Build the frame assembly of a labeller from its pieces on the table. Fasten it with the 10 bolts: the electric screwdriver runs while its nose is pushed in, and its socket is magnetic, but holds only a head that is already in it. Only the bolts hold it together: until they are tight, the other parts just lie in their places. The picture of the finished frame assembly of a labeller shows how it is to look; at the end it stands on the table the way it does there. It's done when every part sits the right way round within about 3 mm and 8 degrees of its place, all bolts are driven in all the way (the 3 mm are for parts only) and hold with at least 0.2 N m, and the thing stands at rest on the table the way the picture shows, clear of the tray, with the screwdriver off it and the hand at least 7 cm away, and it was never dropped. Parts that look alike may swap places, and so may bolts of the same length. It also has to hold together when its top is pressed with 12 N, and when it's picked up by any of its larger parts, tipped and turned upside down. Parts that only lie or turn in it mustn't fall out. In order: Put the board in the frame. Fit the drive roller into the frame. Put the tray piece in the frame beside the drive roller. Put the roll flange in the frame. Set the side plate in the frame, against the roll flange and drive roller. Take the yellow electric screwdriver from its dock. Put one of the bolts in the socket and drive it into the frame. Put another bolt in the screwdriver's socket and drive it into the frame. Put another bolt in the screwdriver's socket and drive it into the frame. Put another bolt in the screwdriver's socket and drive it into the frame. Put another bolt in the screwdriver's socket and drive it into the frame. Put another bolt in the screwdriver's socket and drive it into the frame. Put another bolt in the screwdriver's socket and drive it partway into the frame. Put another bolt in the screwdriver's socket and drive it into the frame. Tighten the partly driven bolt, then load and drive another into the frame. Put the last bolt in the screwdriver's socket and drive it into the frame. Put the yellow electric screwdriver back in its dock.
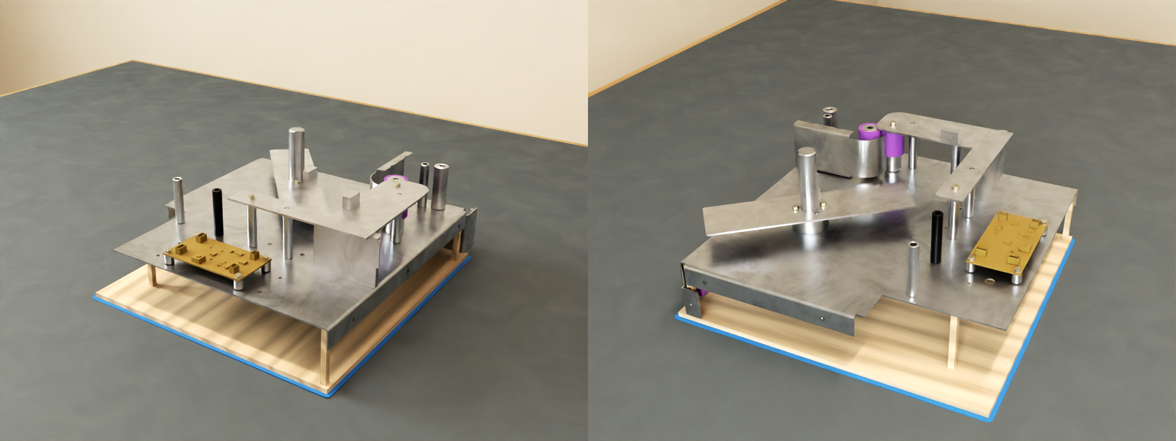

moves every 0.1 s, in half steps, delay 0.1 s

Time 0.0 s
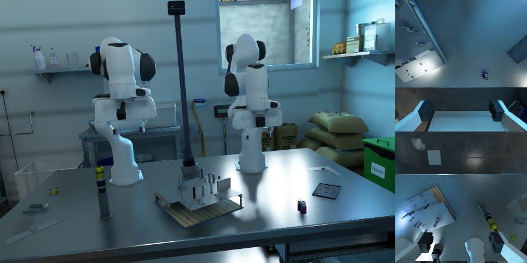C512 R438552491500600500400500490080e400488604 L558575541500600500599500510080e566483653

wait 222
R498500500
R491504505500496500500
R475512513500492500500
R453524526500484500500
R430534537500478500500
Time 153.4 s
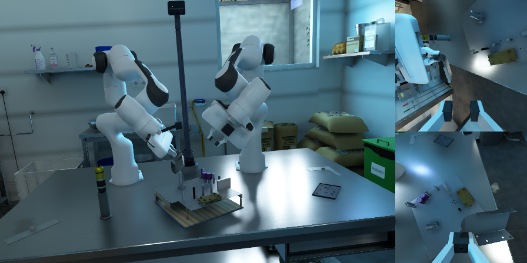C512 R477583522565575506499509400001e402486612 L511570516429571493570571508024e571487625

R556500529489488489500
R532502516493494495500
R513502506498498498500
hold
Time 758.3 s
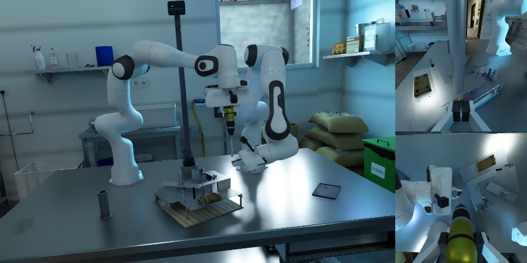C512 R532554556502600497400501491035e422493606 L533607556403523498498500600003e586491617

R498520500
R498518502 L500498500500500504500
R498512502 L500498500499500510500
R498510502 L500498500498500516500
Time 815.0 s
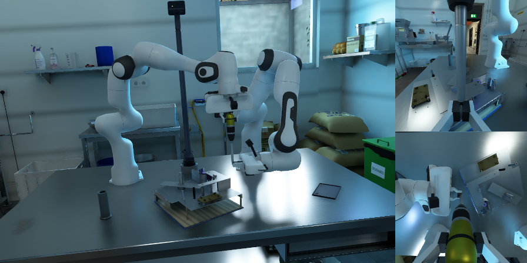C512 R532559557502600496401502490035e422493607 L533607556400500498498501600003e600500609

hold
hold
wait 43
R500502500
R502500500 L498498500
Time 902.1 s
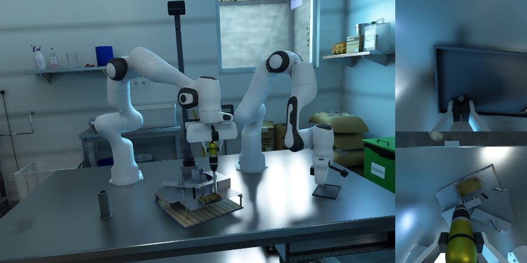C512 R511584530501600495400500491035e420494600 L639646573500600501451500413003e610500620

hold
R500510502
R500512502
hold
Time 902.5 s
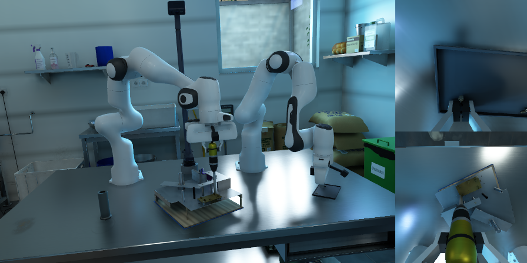C512 R511584530501600495400501491035e420494600 L639646573500600501451500413003e610500620

hold
hold
R500512500
hold
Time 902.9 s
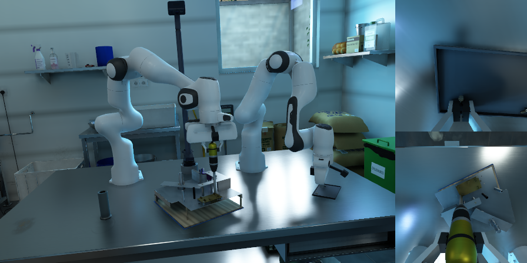C512 R511584531501600495400500491035e420494600 L639646573500600501451500413003e610500620

R500512502
R500512502
hold
hold
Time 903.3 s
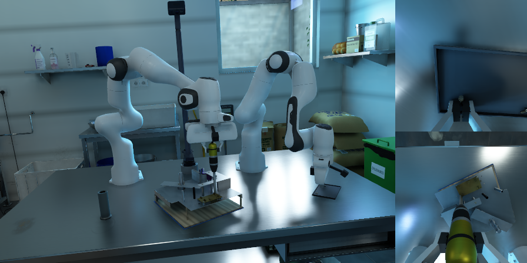C512 R511584531501600495400500491035e420494600 L639646573500600501451500413003e610500620

hold
hold
R500512502
hold
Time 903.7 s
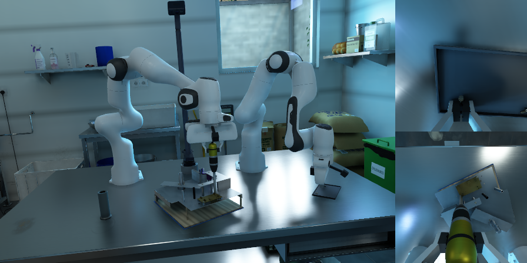C512 R511584530501600495400500491035e420494600 L639646573500600501451500413003e610500620

hold
hold
hold
R500512500
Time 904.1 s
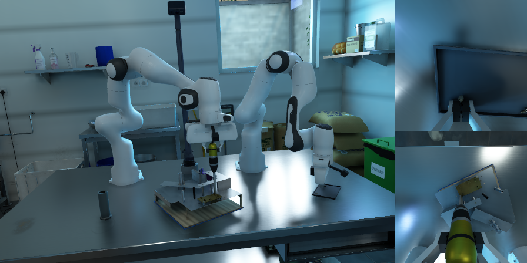C512 R511585531501600495400500491035e420494600 L639646573500600501451500413003e610500620

hold
hold
R500514502
hold
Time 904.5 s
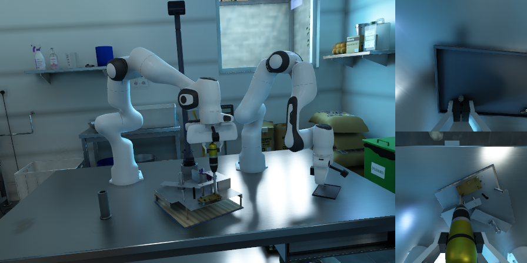C512 R511585530501600495401500489035e420494600 L639646573500600501451500413003e610500620

R500512502
hold
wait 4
Re506500503
hold
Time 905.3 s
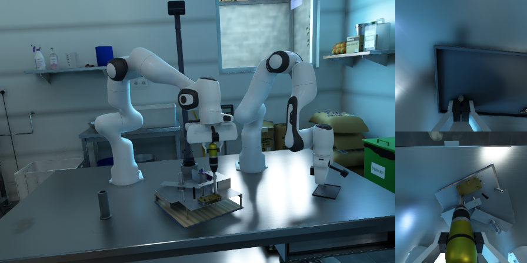C512 R511585530501600495400500491035e420494600 L639646573500600501451500413003e610500620

hold
hold
hold
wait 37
R500510502 L500494500
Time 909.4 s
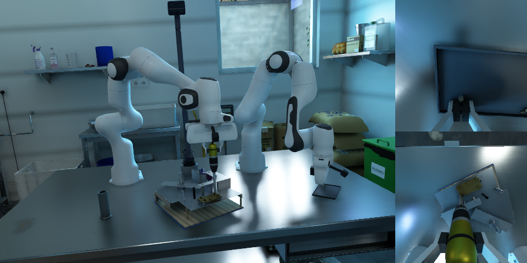C512 R511585530501600495400500491035e420494601 L639646573500600501451500413003e610500620

R500506500 L500486498
R500498500 L496474497500494502500
R502486500 L485464496501486506500
R502466502 L467458494501466512500
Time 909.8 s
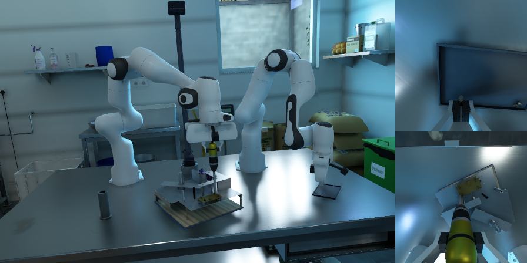C512 R511584530501600496400501491035e420494601 L639643573499600500453500411003e609498622

R502440502 L443460493505442522500
R507418507 L422466491507426527500
R510414519 L412472491512418531500
R527420537 L408478487518416534500
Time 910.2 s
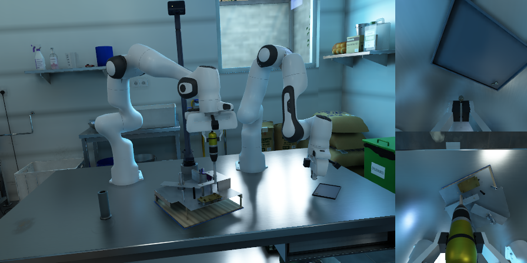C512 R512571531502600495400501491035e418492604 L626635571483599500497499400003e601492627

R545432553 L405478483524416535500
R557444568 L405474483530418535500
R564448575 L409470485534418534500
R561458573 L411470485538420534500
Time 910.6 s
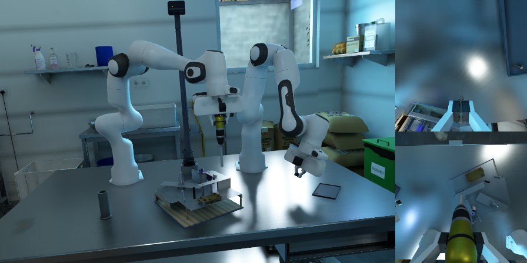C512 R521557544501600495400501491035e419491608 L606630568460592500554523419003e593489628

R557470568 L409470483542424533500
R540482547 L407472483547428535500
R523492525 L408472485551430534500
R509498507 L410470487554432534500
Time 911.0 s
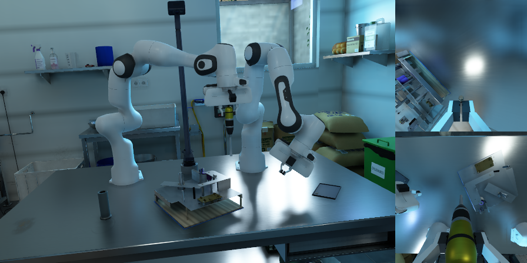C512 R531552556501600495400501490035e423492610 L587624565440580500577558471003e587487628

L412468487559436535500
R500498502 L412470487563440535500
L410476487567442534500
L408476485571446534500
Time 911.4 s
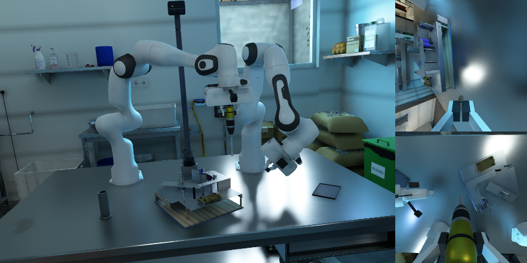C512 R532552556501600496400501490035e423492609 L568617562423564499559572535003e584487627

L406474485573452535500
L409472485575458535500
L414474486577460535500e523514475
L418476486577466533500
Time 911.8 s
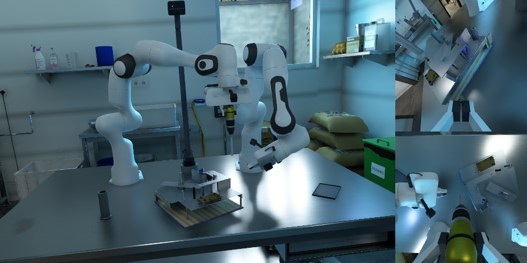C512 R532552556501600496400501490035e423492609 L549612559410543499522548585003e585488624

L422476485574472531500
L440480489557480525500
L463486494536488516500
L482494498517496508500
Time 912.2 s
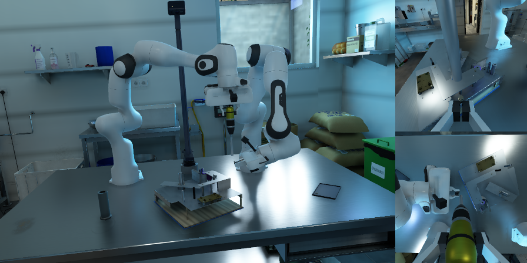C512 R532552556502600496400501490035e423492609 L535608556403526498499505600003e589491619

hold
hold
hold
L500500500
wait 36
R500500500
R500504500
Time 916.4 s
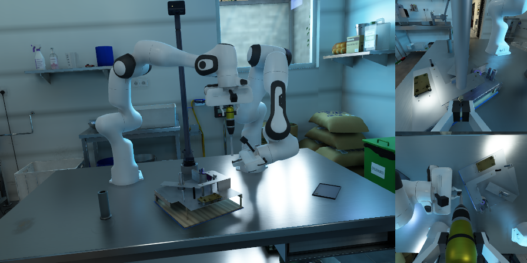C512 R532552556502600496400501490035e423492609 L533607556403524499499500600003e589492618

R500512498
R500520498
R500524498
R500522498
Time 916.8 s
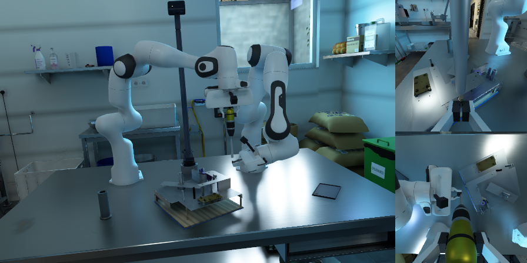C512 R532555556502600496400501490035e423492609 L533607556403524499499500600003e589492618

R500518498 L500498500500500502500
R500512500 L500498500501500506500
R500510500 L498498500500500514500
R500508500 L498498500499498522500
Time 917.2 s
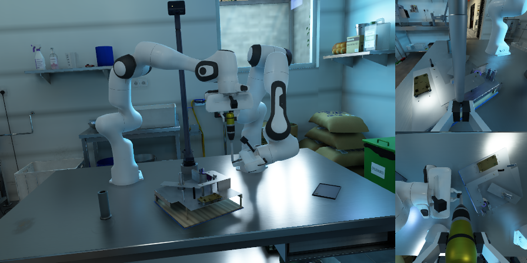C512 R532558556502600496400501490035e424493609 L533607556403522499499500600003e590492617

R500508500 L498496500499498526500
L498494500501500526500
R500510500 L498496502500500520500
R502512500 L498498500499500512500
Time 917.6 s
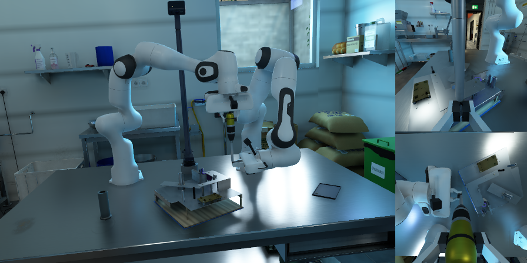C512 R532559556501600495400501490035e424493609 L533607556400506498498500600003e599498612

R500514500
R500514502 L498496500500500502500
hold
R502510502
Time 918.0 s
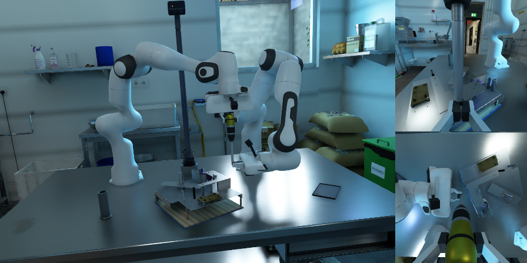C512 R532560556501600495400501490035e424493609 L533607556400501498498500600002e602500610

R500506502
R498502502
R498502502
R498504500
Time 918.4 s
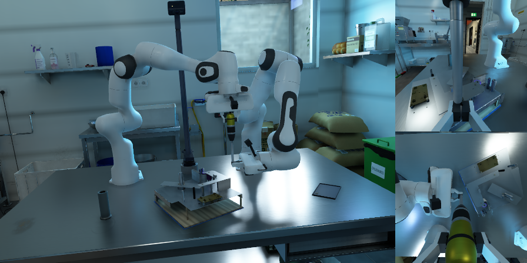C512 R532559556502600495400501490035e424493609 L532607557400501498498500600002e602500610

hold
hold
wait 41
R500504500
R500502500
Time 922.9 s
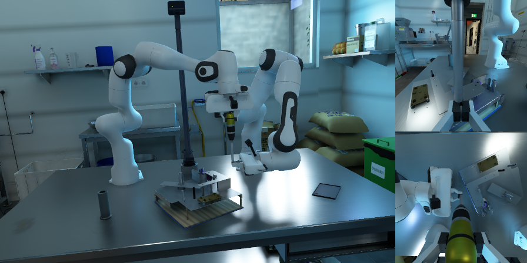C512 R532559556502600495400501490035e424493609 L532607556400500498498500600002e602500610

R500496500
R500488500
R500480498
R502470498
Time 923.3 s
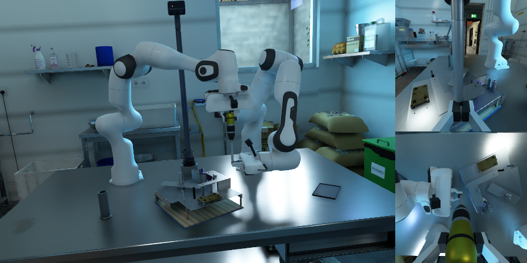C512 R532558556501600496400501490035e424493609 L532607556400500498498500600002e602500610

R502472498
R502480500
hold
R500496500
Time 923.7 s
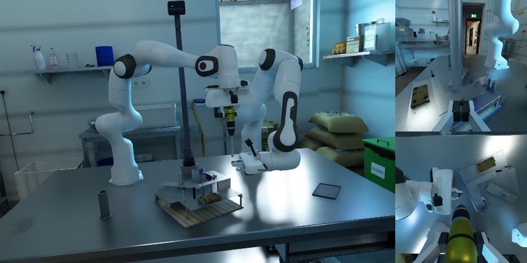C512 R533553555502600496400501490035e424493609 L532607556400500498498500600002e602500610

hold
hold
hold
hold
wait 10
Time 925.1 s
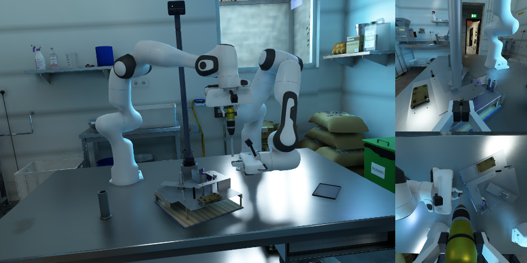C512 R533553555502600496400501490035e424493609 L532607556400500498498500600002e602500610

hold
hold
hold
hold
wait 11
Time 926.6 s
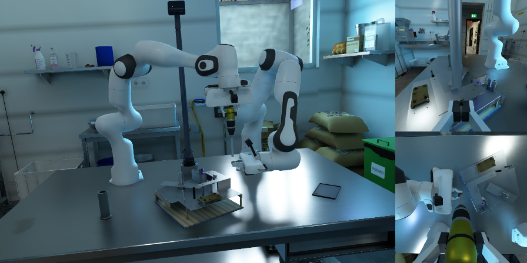C512 R533553555502600496400501490035e424493609 L532607556400500498498500600002e602500610

hold
hold
hold
hold
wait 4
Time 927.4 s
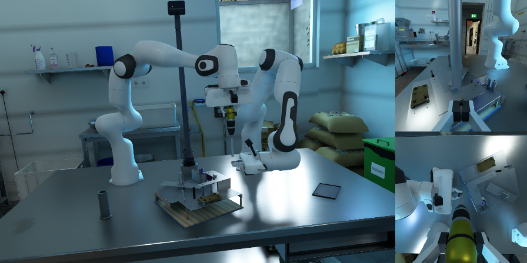C512 R533553555502600496400501490035e424493609 L532607556400500498498500600002e602500610

R500502500
R498506500
R496514502
R499520504
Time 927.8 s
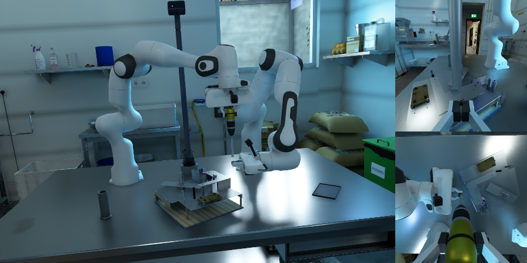C512 R532554556501600496400501490035e424493609 L532607556400500498498500600002e602500610

R499522504
R498522502
R498518500 L500500498
R500516502
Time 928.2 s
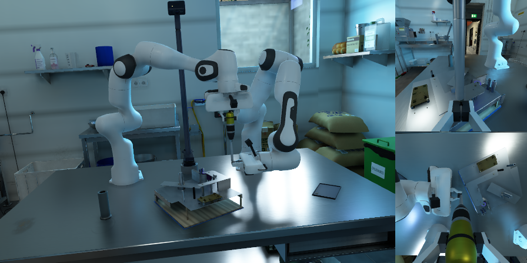C512 R532558556502600496400501490035e423492609 L532607556400500498498500600002e602500610

R500516502 L500496498
R500516502
R500512502
L498496500
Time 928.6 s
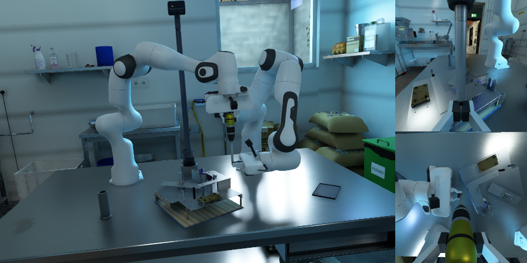C512 R532560556502600495400501490034e423492609 L533607556400501498498500600002e602501610

R502504502
R502500502
R502498502
R500502502 L500496500500500500509
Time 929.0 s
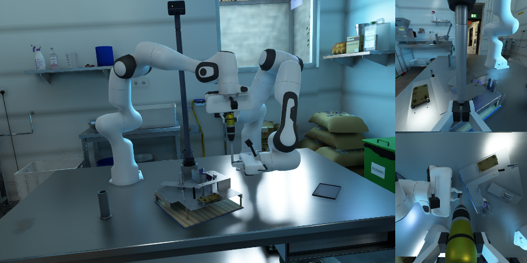C512 R532559556501600495400501490035e424493609 L532607556400500498498500600003e602501610

L500498500
hold
R500504502
hold
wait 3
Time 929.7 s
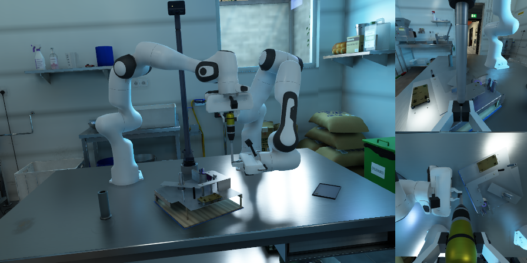C512 R532559557501600495400501490035e424492609 L532607556400500498498500600002e602501610

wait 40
R500502502
R500500502 L500500500500500500515
L500500500500500500509
hold
R500498496 L500500500500500500497
